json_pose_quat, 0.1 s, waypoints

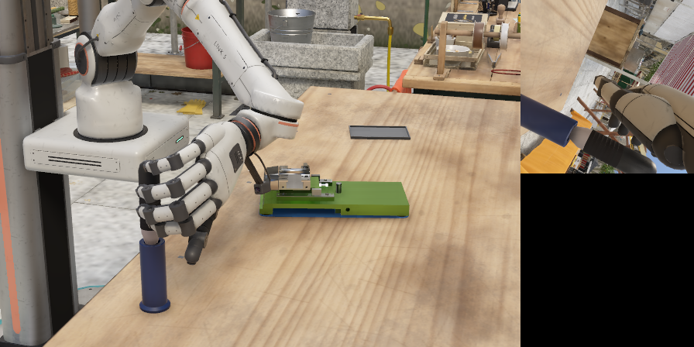R 434 -653 930, -83 -48 -27, 50 -86 -1, 0, tips 92 136 114, 33 114 149, 7 119 158, -19 111 150, -45 98 129. Base. Camera 963 -1733 1415, -28 90 -34, 95 30 0
{"arm": {"position": [0.434, -0.653, 0.930], "rotation": [0.153, 0.767, 0.212, -0.586], "gripper": 0.000, "thumb": [0.092, 0.136, 0.114], "index": [0.033, 0.114, 0.149], "middle": [0.007, 0.119, 0.158], "ring": [-0.019, 0.111, 0.150], "little": [-0.045, 0.098, 0.129]}, "base": [0.000, 0.000, 0.000]}

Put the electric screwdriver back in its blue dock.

{"arm": {"position": [0.474, -0.634, 0.943], "rotation": [0.144, 0.774, 0.216, -0.577], "middle": [0.007, 0.120, 0.158], "ring": [-0.019, 0.112, 0.150], "little": [-0.045, 0.097, 0.130]}, "base": [0.000, -0.001, 0.000]}
